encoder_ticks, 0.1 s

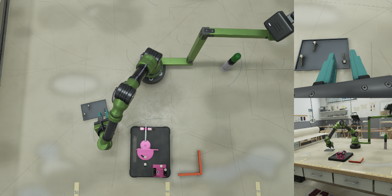R joints 28 49 -1 87 -62 105 -69, 265 -265 57, -75 -16 -64, -30 95 12, 32. Camera 417 -34 1364, -18 1 -98, 0 100 1
2364,2601,2038,3040,1341,3243,1263,32

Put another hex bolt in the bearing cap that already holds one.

2364,2605,2037,3038,1339,3244,1260,32
